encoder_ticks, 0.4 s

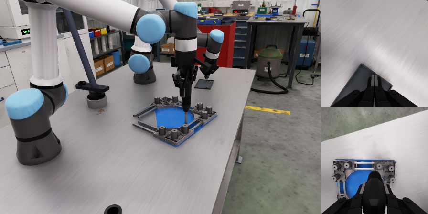R joints 21 11 102 113 89 36, 519 -99 951, 0 1 -100, -26 -96 -1, 34. L joints -21 11 130 134 112 109, 447 520 801, -23 30 -93, 78 63 1, 0. Camera 791 -895 1283, -39 81 -43, 91 41 -4
2283,2172,3204,3330,3062,2458,34,1811,2170,3532,3570,3317,3293,0

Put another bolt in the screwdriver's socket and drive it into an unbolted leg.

2283,2175,3200,3325,3063,2085,25,1811,2169,3532,3570,3317,3293,2
